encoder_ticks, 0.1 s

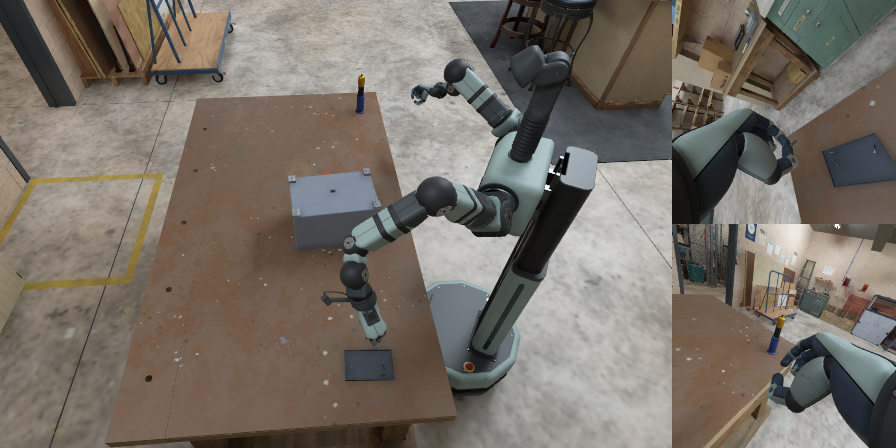R joints 121 5 -67 106 -65 35 32, 523 -478 249, 52 27 -81, 68 -71 20, 5, tips 14 26 91, 15 52 92, 5 36 62, -8 34 55. L joints 151 36 -32 90 60 -40 51, 253 612 233, -3 -16 -99, 78 -62 7, 0, tips 14 -34 90, 16 -44 91, 5 -37 58, -9 -35 51. Torso joints 720. Base. Camera 108 1111 1251, 30 -60 -75, -90 -44 0
3422,2107,1283,3249,1307,2448,2414,5,14,26,91,15,52,92,5,36,62,-8,34,55,3767,2457,1685,3070,2736,1596,2624,0,14,-34,90,16,-44,91,5,-37,58,-9,-35,51,720,0,0,2048

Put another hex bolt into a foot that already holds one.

3421,2107,1283,3249,1307,2448,2415,5,15,27,91,15,52,92,5,36,63,-8,34,55,3776,2413,1660,3072,2716,1598,2524,0,14,-35,89,16,-43,90,5,-37,58,-9,-34,51,720,0,0,2048
